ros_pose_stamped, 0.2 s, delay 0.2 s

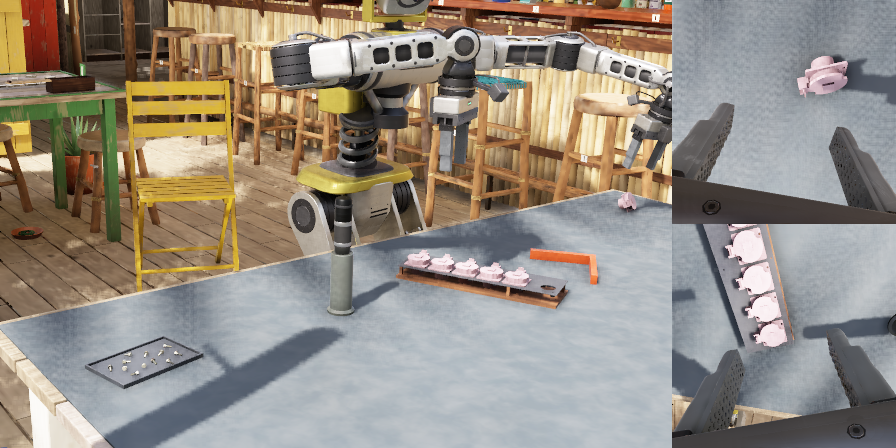R 418 -252 248, 1 0 -100, 31 -95 0, 64. L 413 502 135, -28 -5 -96, 26 96 -13, 74. Base. Camera 1372 -1510 589, -68 68 -29, 70 71 2
right_pose: {position: {x: 0.4184, y: -0.2525, z: 0.2477}, orientation: {x: 0.988, y: 0.157, z: 0.003, w: 0.000}}
right_gripper: {position: 0.0642}
left_pose: {position: {x: 0.4133, y: 0.5024, z: 0.1346}, orientation: {x: -0.137, y: -0.980, z: 0.046, w: 0.137}}
left_gripper: {position: 0.0741}
base: {forward: 0.0000, left: 0.0000, turn_left: 0.000}

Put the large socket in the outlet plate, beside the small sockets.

right_pose: {position: {x: 0.4184, y: -0.2524, z: 0.2473}, orientation: {x: 0.988, y: 0.157, z: 0.003, w: 0.000}}
left_pose: {position: {x: 0.4095, y: 0.5395, z: 0.1013}, orientation: {x: 0.059, y: -0.982, z: 0.022, w: 0.175}}
base: {forward: -0.0002, left: 0.0000, turn_left: 0.000}
